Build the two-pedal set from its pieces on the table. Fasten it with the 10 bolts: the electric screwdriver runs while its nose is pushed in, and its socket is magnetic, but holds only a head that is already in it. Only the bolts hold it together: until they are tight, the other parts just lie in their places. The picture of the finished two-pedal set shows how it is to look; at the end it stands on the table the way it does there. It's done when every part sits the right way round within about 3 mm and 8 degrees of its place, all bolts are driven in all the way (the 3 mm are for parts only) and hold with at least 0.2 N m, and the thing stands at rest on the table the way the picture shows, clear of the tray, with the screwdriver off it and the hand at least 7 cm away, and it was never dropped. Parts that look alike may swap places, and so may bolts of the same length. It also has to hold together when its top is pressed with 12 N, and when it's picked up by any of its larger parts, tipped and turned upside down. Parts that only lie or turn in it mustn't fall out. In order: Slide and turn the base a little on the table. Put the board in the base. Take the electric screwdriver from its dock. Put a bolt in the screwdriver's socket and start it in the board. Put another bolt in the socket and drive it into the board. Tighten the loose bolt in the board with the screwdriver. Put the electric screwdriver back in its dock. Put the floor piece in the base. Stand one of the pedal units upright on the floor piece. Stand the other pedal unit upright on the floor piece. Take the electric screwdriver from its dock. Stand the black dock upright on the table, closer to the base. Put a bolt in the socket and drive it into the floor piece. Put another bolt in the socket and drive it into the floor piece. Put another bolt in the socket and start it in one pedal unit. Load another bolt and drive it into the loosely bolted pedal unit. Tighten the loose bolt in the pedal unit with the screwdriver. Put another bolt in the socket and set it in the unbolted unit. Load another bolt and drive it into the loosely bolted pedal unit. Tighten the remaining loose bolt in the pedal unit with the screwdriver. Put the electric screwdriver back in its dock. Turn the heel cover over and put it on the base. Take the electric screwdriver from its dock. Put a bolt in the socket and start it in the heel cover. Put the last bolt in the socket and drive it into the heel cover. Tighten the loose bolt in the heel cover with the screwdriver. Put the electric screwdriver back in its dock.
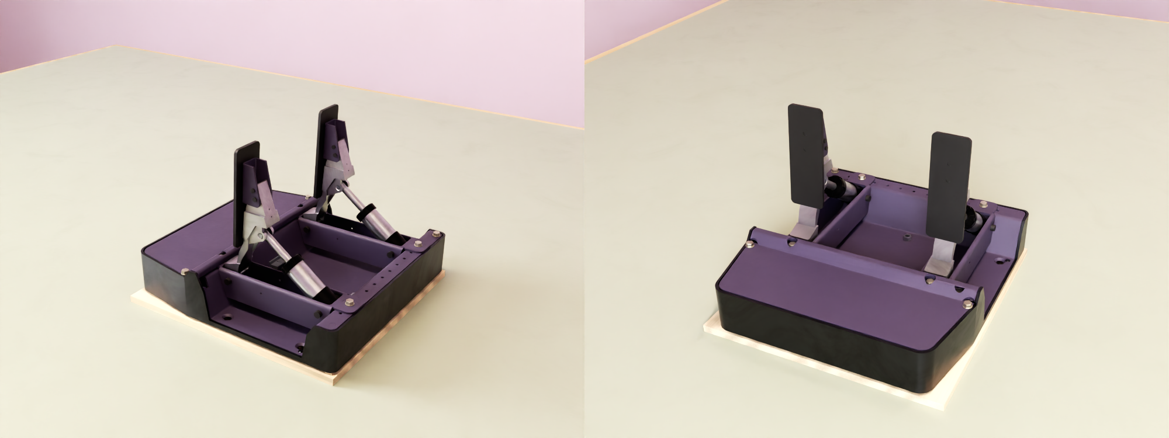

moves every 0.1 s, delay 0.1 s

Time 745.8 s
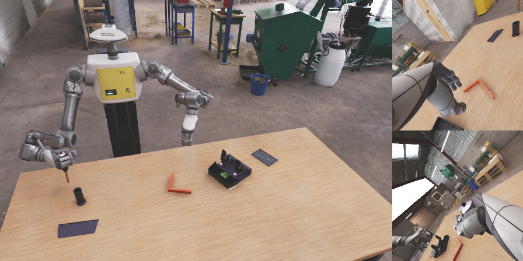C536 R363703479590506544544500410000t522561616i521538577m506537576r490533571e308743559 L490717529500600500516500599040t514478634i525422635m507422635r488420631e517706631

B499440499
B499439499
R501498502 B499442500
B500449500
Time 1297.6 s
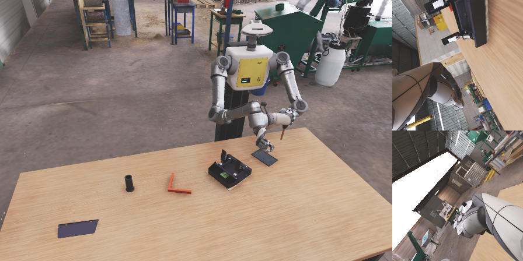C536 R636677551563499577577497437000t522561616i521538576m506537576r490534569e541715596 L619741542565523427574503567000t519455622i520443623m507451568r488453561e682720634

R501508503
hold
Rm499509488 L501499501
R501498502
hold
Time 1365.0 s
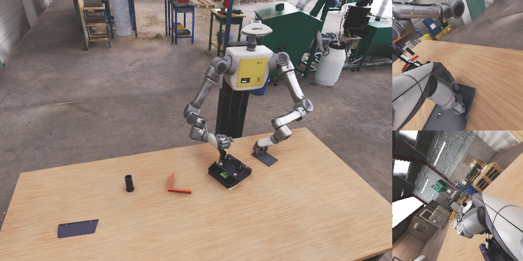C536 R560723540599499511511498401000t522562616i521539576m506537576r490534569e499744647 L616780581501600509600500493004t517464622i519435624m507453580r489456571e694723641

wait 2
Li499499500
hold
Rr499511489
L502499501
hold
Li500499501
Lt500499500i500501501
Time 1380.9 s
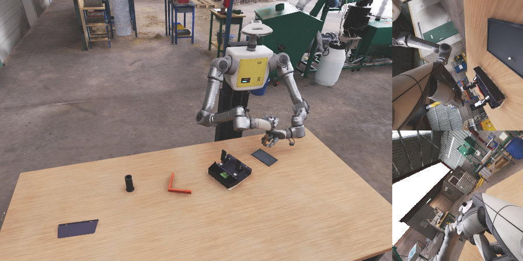C536 R625701570576499565565497424000t522562616i521539576m506537575r490534569e522740622 L614744558434523429574502432000t519454623i519443624m507452569r489454561e699734656

Lt500494497
Lt500494497
Lt500494497
Rm500509488 Lt500494497
Lt500494497
L500498501t500494497
L500497501t500494497
Lt500494497
Rr499510489 L500498502500494500500t500494497
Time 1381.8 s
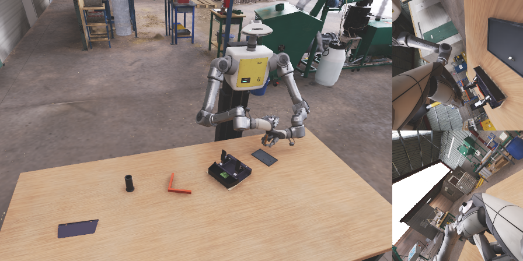C536 R625701570576499565565497424000t522562616i521539576m506537575r490534569e522740622 L614744558434523429574503432000t519454623i519443624m507452569r489454561e699734656

Rm501509488 L499498503500488500500t500494497
L500498503500495500500t500494497
L501498501499507501500t500494497
Rr499511490 L502499499500515501500t500494497
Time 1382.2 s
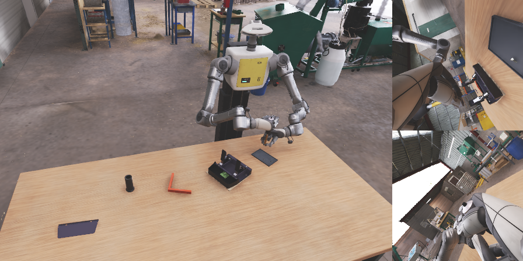C536 R625701571576499565565497424000t522562616i521539576m506537575r490534569e522740622 L614743559437523426577503436000t519454623i519443624m507452569r489454561e700735658

L501499499500516500500t500494497
L500498500500506500500t500494497e499490487
L499497502500494500500t500494497
L499497504500491500500t500494497
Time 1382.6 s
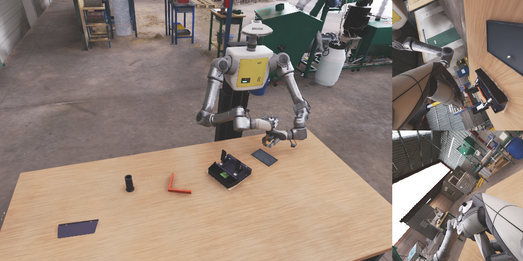C536 R625701570576499565565497424000t522562616i521539576m506537575r490534569e522739622 L614744558429523433569503428000t519454623i520443623m507452569r489454561e698732652

Rm500509489 L500498503t500494497
R500499501 Lt500494497
Lt500494497
Lt500494497
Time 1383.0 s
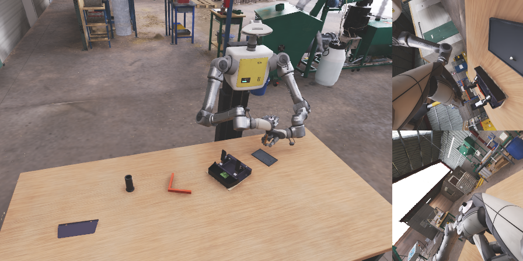C536 R625701570576499565565497424000t522562616i521539576m506537575r490534569e522739622 L614743558434523429574503433000t519454623i520443623m507452569r489454561e700733656

Lt500494497
Lt500494497
Lt500494497
L501501501t500494497
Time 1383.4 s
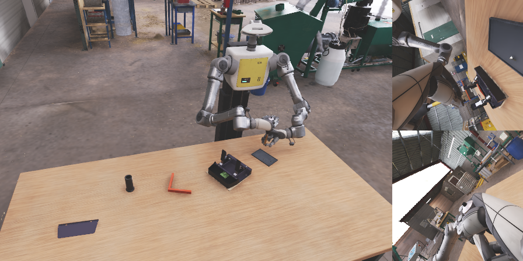C536 R625701570576499565565497424000t522562616i521539576m506537575r490534569e522739622 L614743558434523429574503432000t519454623i520443623m507452569r489454561e700733656

L501503501t500495497i501503499
L500503502t500495497m500500501
L499503502t500495497r500500501
L499504501t500495498i500503499
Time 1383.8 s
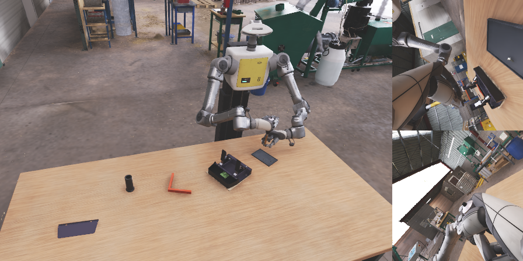C536 R625701570576499565565497424000t522562616i521539576m506537575r490534569e522739622 L614745558434523429574503432000t519454622i520443623m507452569r489454561e700734656

Rm499509488 L500504501t500495498
Lt500496499
Lt500496499m500500501
Rm500509488 Lt500496499
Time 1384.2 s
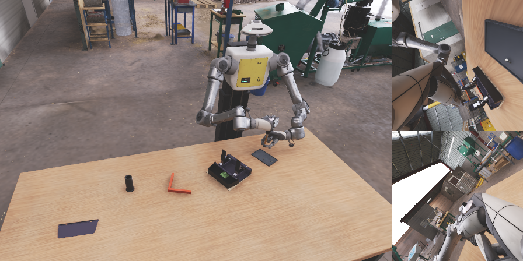C536 R625701570576499565565497424000t522562616i521539576m505537575r490534569e522739622 L614746558434523429574503432000t519453622i520442624m507452569r489454562e699734656

Lt500496499i501504498
Lt500496499i501505498
Lt500497499
Rr499511491 Lt500496498i500506497
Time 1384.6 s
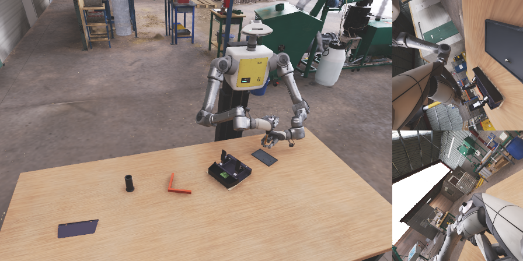C536 R625701570576499565565497424000t522562616i521539576m506537575r490534569e522739622 L614746558434523429574503432000t519453622i520442625m507452570r489454562e699734656

L500501501i501506497
L500502501t500495498
Ri501508484
hold
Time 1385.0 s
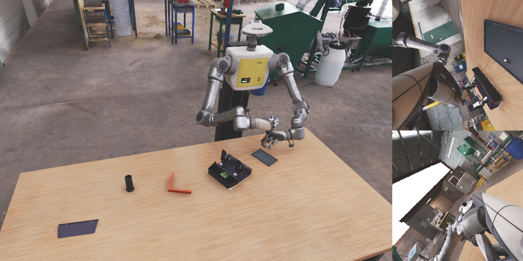C536 R625701570576499565565497424000t522562616i521539576m506538575r490534569e522739622 L614747558434523429574503432000t519453622i520443625m507452570r489454562e699734656

Rm501509488
hold
Rr499511490
hold
Rm500509488
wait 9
Rr500510489
hold
hold
hold
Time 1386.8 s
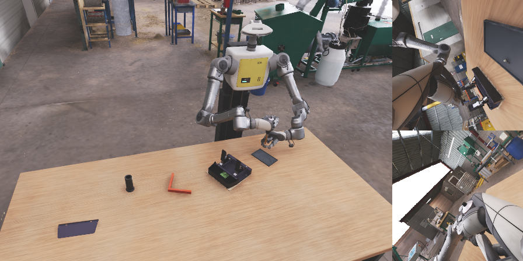C536 R625701570576499565565497424000t522562616i521539576m506537575r490534569e522739622 L614747558434523429574503432000t519453622i520443625m507452570r489454562e699734656

Rr499511490
Ri501508485
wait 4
R500498501m499509488
R500494501
R500490502
R500486502m500509488
R500485502
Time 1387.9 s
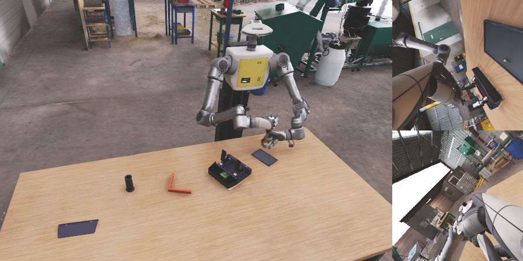C536 R625698570576499565565497424000t522562616i521539576m505537575r490534569e522738621 L614747558434523429574503432000t519453622i520443625m507452570r489454562e699734656

R501486502
R501488502
R500492502
hold
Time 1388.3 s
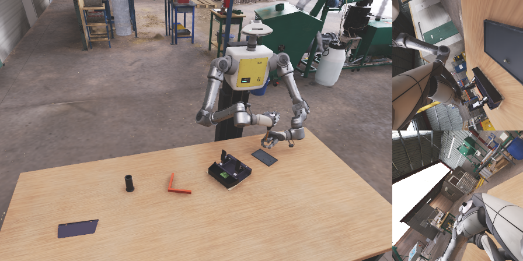C536 R625693571576499565565497424000t522562616i521539576m506537575r490534569e522737619 L614747558434523429574503432000t519453622i520443625m507452570r489454562e699734656

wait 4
Ri500508485
hold
R498498501499502500500m501509488
R494498499498504500500
R487499496498507501500r498511491
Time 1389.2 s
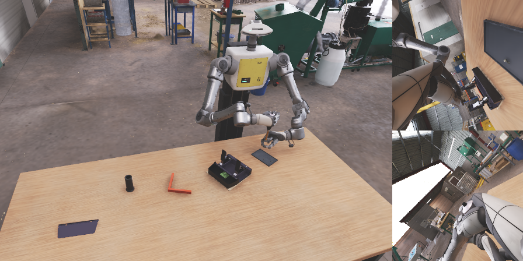C536 R624693570577499564564496423000t522562616i521539576m506537575r490534569e520737620 L614747558434523429574503432000t519453622i520443625m507452570r489454562e699734656

R481500494498511501500
R476500490498514501500
R473499488498516501500
R471499487498517501500i501508485
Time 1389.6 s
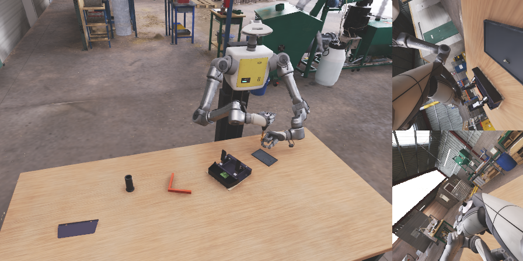C536 R616694566587502550550495414000t522562616i521539576m506538575r490534569e513739627 L614747558434523429574503432000t519453622i520443625m507452570r489454562e699734656

R471499489499518501500r499511490
R471500489499518500500m500509488e494513523
R472501489499518500500
R473501488499518500500
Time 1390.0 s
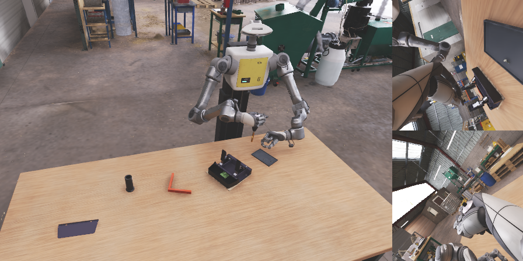C536 R603694560596503526526494404000t522562616i521539576m506538575r490534569e509744637 L614747558434523429574503432000t519453622i520443625m507452570r489454562e699735656

R473501487500518500500r500510490
R472501487500518500500
R473501488500518499500
R474501488500518499500
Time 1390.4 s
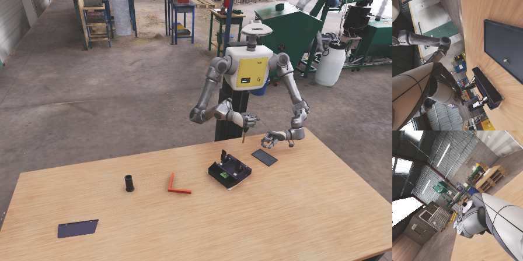C536 R593695554600502504504494400000t522562616i521539576m506538575r490534569e511748643 L614747558434523429574503432000t519453622i520443625m507452570r489454562e699735656

R474501487501518499500
R477501488501517499500
R480501490501515499500
R485500494501511499500
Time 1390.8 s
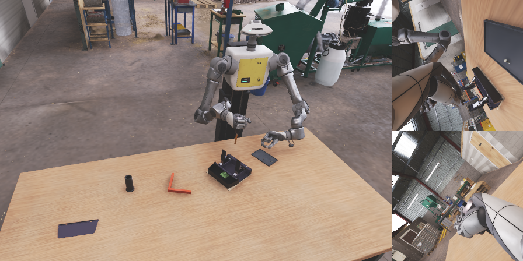C536 R581696548598500479479495402000t522562616i521539576m506538575r490534569e520754650 L614747558434523429574503432000t519453622i520443625m507452570r489454562e699735656

R491500496501507500500m499509487
R496500499500504500500
hold
hold
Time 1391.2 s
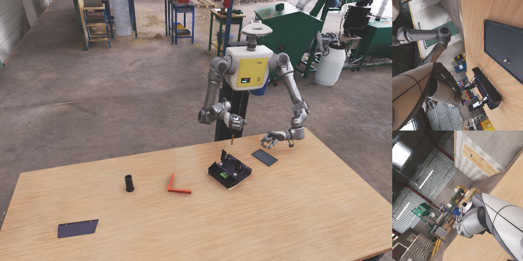C536 R576697545595499468468496406000t522562616i521539576m506537575r490534569e526757653 L614747558434523429574503432000t519453622i520443625m507452570r489454562e699735656

R501498501501500501500
hold
Rm500509488
hold
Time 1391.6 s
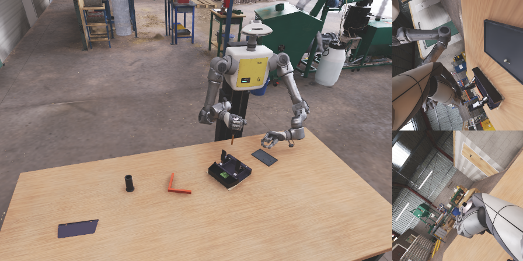C536 R577696545595499467467497406000t522562616i521539576m506537575r490534569e526756652 L614747558434523429574503432000t519453622i520443625m507452570r489454562e699735656

hold
Ri502508485
hold
hold
hold
Ri501508485m500509488
hold
Rr499511490
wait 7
Ri500508485
L500500502501499500500
L500500503502497501500
L500501504505495502500
L500502505508492502500
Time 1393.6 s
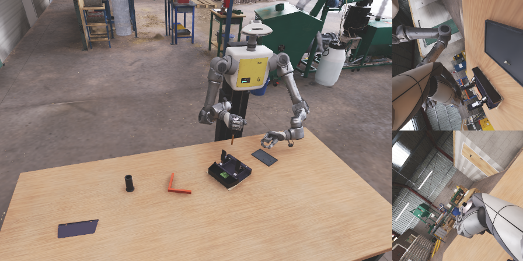C536 R577697545595499467467497405000t522562616i521539576m506537575r490534569e526756652 L614747559436524427576505435000t519453622i520443625m507452570r489454562e699735657

L501504506510490502500
L501504507511488503500
Ri501508485 L500505507512487504500
L501505507513487504500
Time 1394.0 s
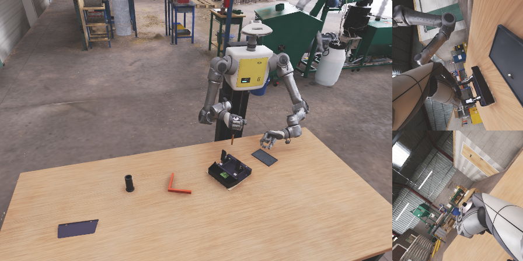C536 R577696545595499468468497405000t522562616i521539576m506537575r490534569e526756652 L614750560446535423584517449000t519453622i520443625m507452570r489454562e701737661

L501505506513487504500
L501504506512487503500
L500504507512487503500
L500505507512487503500
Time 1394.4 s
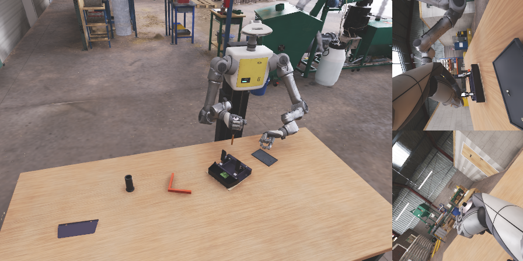C536 R577696545595499467467497405000t522562616i521539576m506537575r490534569e526756652 L615753563461549422591529472000t519453622i520443625m507452570r489454562e702741668

L500504506512487504500
L501504506513487504500
L501504506513487503500
L501504505512486502500
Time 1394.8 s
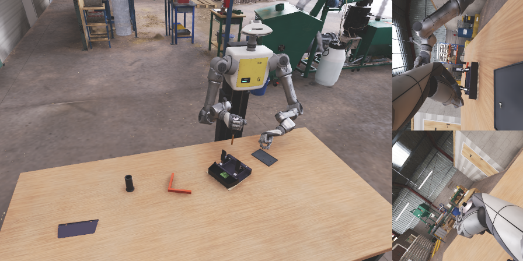C536 R577696545595499467467497405000t522562616i521539576m506537575r490534569e526756652 L616756564471561426593536493000t519453622i520443625m507452570r489454562e696746673

L501504505512486502500
L501505506513486503500
L501505505513486503500e475510506
L501505505513486502500e483505502
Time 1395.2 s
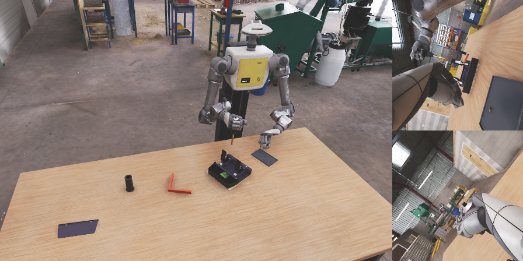C536 R576696545595499467467497406000t522562616i521539576m506537575r490534569e526756652 L617758567482573434591538518000t519453622i520443625m507452570r489454562e684753678

L501506504512487502500e488503499
L501506504512487502500e490502498
L502505504513487502500e492500496
L502504505513487502500e494499495
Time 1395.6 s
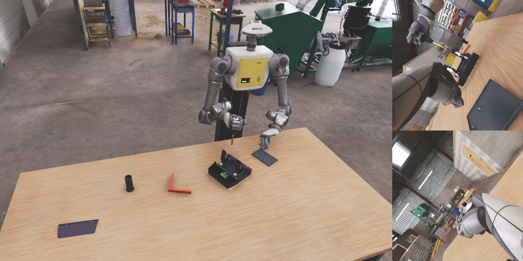C536 R576696545595499467467497406000t522562616i521539576m506537575r490534569e526756652 L618762568492585449583534545000t519453622i520443625m507452570r489454562e678755679

L501505505512487503500e495498493
L501505504512487502500e497498492
L502504504513487502500e499496489
Rr498510490 L502505504513487502500e500495488
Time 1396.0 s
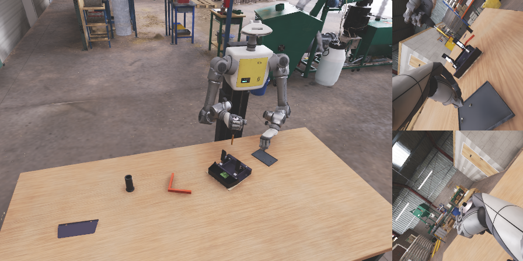C536 R576697545595499467467497406000t522562616i521539576m506537575r490534569e526756652 L619765571498594465571526565000t519453622i520443625m507452570r489454562e676754676

L502505504513487502500e501494488
L502505504513487502500e502494486
Rm501509488 L501505504513487502500e503493486
Ri502508485r499511490 L502506504512487501500e504492485
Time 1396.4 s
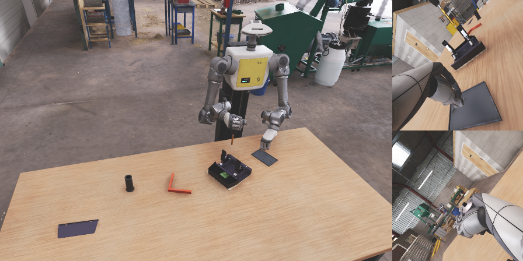C536 R576697545595499467467497406000t522562616i521539576m506537575r489534569e526756652 L619768572500599483556514581000t519453622i520443625m507452570r489454562e677752671

L503506504511488501500e506491486
Rm500509488 L503505504510490502500e508491486
Rr499511490 L502503503508492502500e508492488
Ri501508485 L501502502505495501500e506494490
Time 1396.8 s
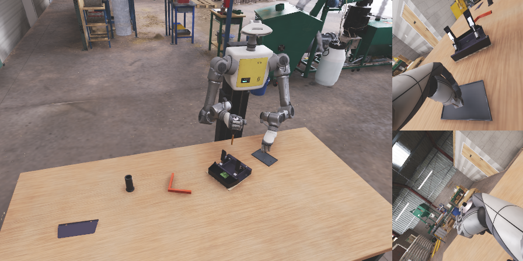C536 R576697545595499467467497406000t522562616i522539576m506537575r490534569e526756652 L620771574500600498543502590000t519453622i520443625m507452570r489454562e680748666

L501500501502498500500
Rr500511490
hold
L500499502500500500500
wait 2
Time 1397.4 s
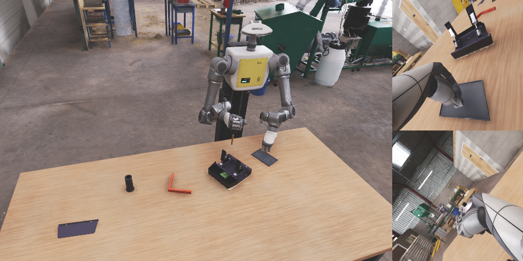C536 R576696545595499467467497406000t522562616i522539576m506537575r490534569e526757652 L620771574500600500541500591000t519453622i520443625m507452570r489454562e680748665

L501499501
hold
L501501501e505497497
Ri500508485r499511490 L500503501e508495496
Rm499509488 L500507501e509495497
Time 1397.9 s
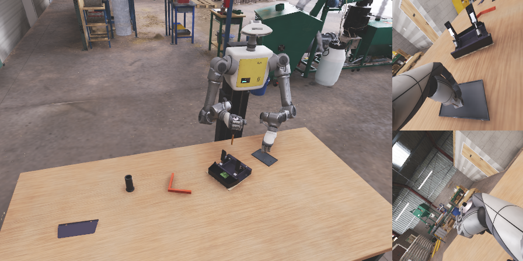C536 R576696545595499467467497406000t522562616i522539576m506537575r490534569e526757652 L620771574501600500541499591000t519453622i520443625m507452570r489454562e681747664

L500510501
L501511501e504499501
L501511501
L501508501
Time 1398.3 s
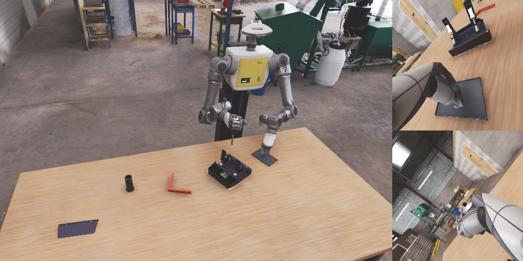C536 R576696545595499467467497406000t522562616i521539576m506537575r490534569e526756652 L620776574501600500541499591000t519453622i520443625m507452570r489454562e683746664

L500505502
L500502502
Rm500509488
Ri501508485
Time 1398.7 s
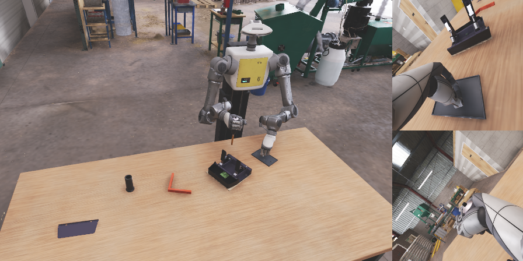C536 R576697545595499467467497406000t522562616i521539576m506537575r490534569e526756652 L620778574500600500541499591000t519453622i520443625m507452570r489454562e684747665

L500499501
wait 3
Lt500496498
Lt500501499i500501498m500500502r500501503
Lt499508500i499495499m500503505r500502507
Lt498511501i498491500m500501504r500503508
Rr499511490 Lt498509501m500500503r500501505
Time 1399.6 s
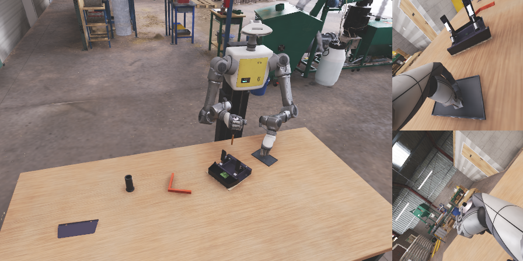C536 R576697545595499467467497406000t522562616i521539576m506537575r490534569e526756652 L620778574500600500541499591000t519455622i520442623m507453573r489455566e683747665

Lt499505500i499496500m500500502r500500503
Rm501509488 Lm500500502
Lm500500502
Lm500500502
